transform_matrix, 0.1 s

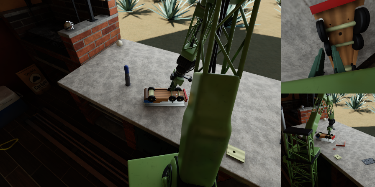R 608 -122 92, 3 19 -98, -99 16 0, 22. Base. Head -8 48. Camera 18 184 739, 66 -9 -74, -14 -99 0
matrix: -0.154 -0.988 0.034 0.608 -0.969 0.157 0.189 -0.122 -0.192 -0.004 -0.981 0.092; gripper: 0.022
base: 0.000 0.000 0.000
head: -0.138 0.838

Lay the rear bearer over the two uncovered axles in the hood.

matrix: -0.153 -0.988 0.038 0.607 -0.969 0.157 0.189 -0.122 -0.192 -0.008 -0.981 0.110
head: -0.136 0.838
